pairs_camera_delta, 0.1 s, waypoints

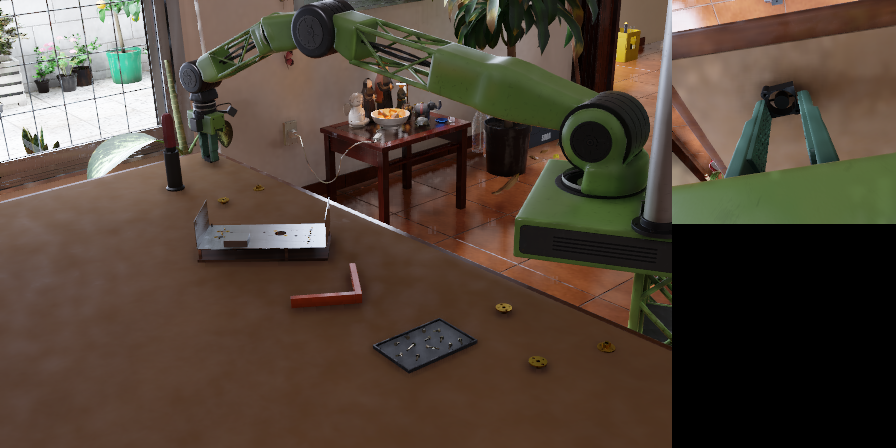R -356 -183 2291, 4 92 39, 71 25 -66, 31. Base. Camera 725, -4 -92 -39

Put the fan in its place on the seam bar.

position x=+8 y=-5 z=-33 rotation rx=-0.4 ry=+0.1 rz=+0.0 grip=-9 | base forward=+0 left=+0 turn_left=+0.0
